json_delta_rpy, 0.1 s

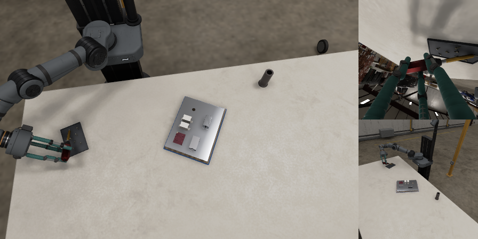R 614 -168 72, 20 77 -61, -51 -45 -73, 45. Base. Camera 935 288 1002, -40 4 -92, 14 99 -2

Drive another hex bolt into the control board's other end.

{"arm": {"position": {"x": -1.4, "y": -0.2, "z": -0.2}, "grip": 0.23}}
